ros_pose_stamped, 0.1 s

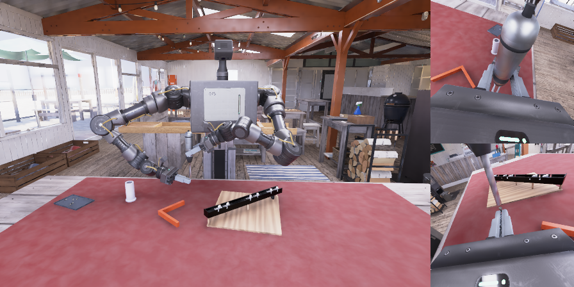R 282 -201 77, 33 91 -23, 94 -34 0, 2. L 286 -191 221, -8 -87 -48, -100 9 0, 35. Base. Camera 1359 -188 527, -96 11 -24, 11 99 0
right_pose: {position: {x: 0.2818, y: -0.2007, z: 0.0772}, orientation: {x: -0.643, y: -0.449, z: -0.508, w: 0.357}}
right_gripper: {position: 0.0015}
left_pose: {position: {x: 0.2857, y: -0.1910, z: 0.2211}, orientation: {x: 0.580, y: -0.635, z: 0.344, w: 0.377}}
left_gripper: {position: 0.0354}
base: {forward: 0.0000, left: 0.0000, turn_left: 0.000}

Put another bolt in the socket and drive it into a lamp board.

right_pose: {position: {x: 0.2819, y: -0.2002, z: 0.0796}, orientation: {x: -0.643, y: -0.450, z: -0.508, w: 0.357}}
right_gripper: {position: 0.0053}
left_pose: {position: {x: 0.2855, y: -0.1907, z: 0.2219}, orientation: {x: 0.579, y: -0.635, z: 0.345, w: 0.378}}
left_gripper: {position: 0.0005}
base: {forward: 0.0001, left: 0.0001, turn_left: 0.000}
